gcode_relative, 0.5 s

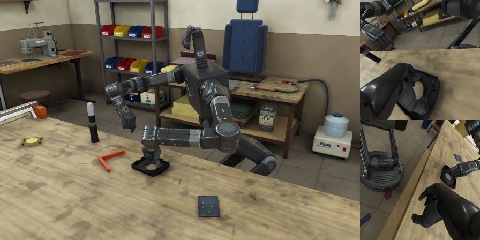R 472 5 68, 13 -16 -98, -62 75 -21, 26, tips 15 19 124, 15 75 125, 6 44 74, -10 41 66, -22 39 59. L 369 329 23, -13 0 -99, -1 100 0, 36, tips 15 -12 113, 15 -83 115, 6 -44 71, -10 -41 61, -22 -40 55. Base. Camera 549 1509 734, -22 -90 -39, -97 24 -2

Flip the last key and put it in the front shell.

T1 G91 G1 X0.0 Y0.0 Z0.0 A0.0 B0.0 C0.0 S25.8
T2 G91 G1 X-12.9 Y28.9 Z15.5 A6.1 B-5.9 C-3.9 S49.8
T2 M100 (thumb) 0.6 5.8 6.0
T2 M100 (index) 0.5 -3.7 3.6
T2 M100 (middle) 0.0 0.7 1.0
T2 M100 (ring) 0.0 -0.3 1.4
T2 M100 (little) 0.7 0.9 4.0
